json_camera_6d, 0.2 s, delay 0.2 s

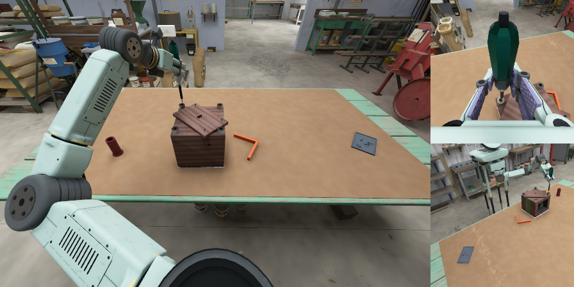R -143 -280 610, 31 -20 93, 94 23 -26, 28. Base. Head 0 43. Camera 565, 0 -73 -68
{"arm": {"position": [-0.143, -0.280, 0.610], "rotation": [0.162, -0.952, -0.259, 0.936, 0.231, -0.264], "gripper": 0.028}, "base": [0.000, 0.000, 0.000], "head": [0.005, 0.751]}

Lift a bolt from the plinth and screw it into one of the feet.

{"arm": {"position": [-0.145, -0.277, 0.611], "rotation": [0.162, -0.952, -0.259, 0.936, 0.231, -0.264], "gripper": 0.000}, "base": [0.000, 0.000, 0.000], "head": [0.005, 0.751]}
